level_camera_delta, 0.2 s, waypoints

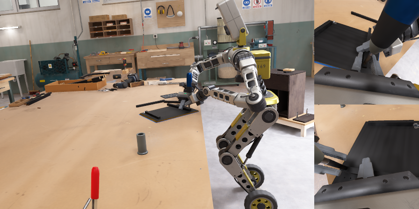R 111 498 1716, -46 58 -68, -83 -1 56, 0. L 161 462 1688, -52 51 69, 80 1 60, 24. Base. Camera 521, -2 26 97, 100 8 0

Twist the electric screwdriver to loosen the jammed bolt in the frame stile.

R501521503504501496500 L498504497500525498500 B500500500
